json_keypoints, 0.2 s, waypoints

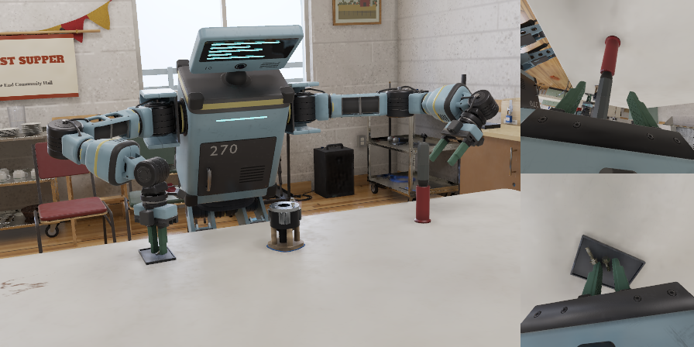R 464 -330 777, 0 0 -100, 75 66 0, 19. L 509 515 943, 4 -70 -71, 100 5 0, 75. Base. Camera 1865 -479 1247, -94 29 -20, 31 95 -5
{"right": {"points": [464.6, -330.0, 897.4, 449.7, -342.7, 777.4, 479.2, -317.0, 777.4]}, "left": {"points": [504.0, 599.6, 1027.8, 556.2, 517.7, 942.8, 461.3, 512.5, 942.6]}, "base": [0.0, 0.0, 0.000]}

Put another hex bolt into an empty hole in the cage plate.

{"right": {"points": [459.6, -325.1, 896.4, 444.7, -337.7, 776.4, 474.2, -312.0, 776.4]}, "left": {"points": [503.8, 599.9, 1028.0, 556.1, 517.9, 943.0, 461.1, 512.7, 942.8]}}
